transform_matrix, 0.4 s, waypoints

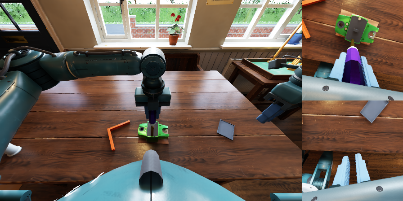R 299 -349 286, 0 1 -100, 28 -96 -1, 14. L 362 -5 220, 0 0 -100, 2 -100 0, 28. Base. Head 0 43. Camera 112 0 533, 73 0 -68, 0 -100 0
right matrix: 0.961 0.275 0.002 0.299 0.275 -0.961 0.006 -0.349 0.003 -0.006 -1.000 0.286; gripper: 0.014
left matrix: 1.000 0.021 -0.003 0.362 0.021 -1.000 0.000 -0.005 -0.003 0.000 -1.000 0.220; gripper: 0.028
base: 0.000 0.000 0.000
head: -0.001 0.752

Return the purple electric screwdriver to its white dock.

right matrix: 0.961 0.275 0.001 0.300 0.275 -0.961 0.006 -0.349 0.003 -0.006 -1.000 0.285
left matrix: 1.000 0.020 0.004 0.363 0.020 -1.000 -0.001 -0.005 0.004 0.001 -1.000 0.224; gripper: 0.001
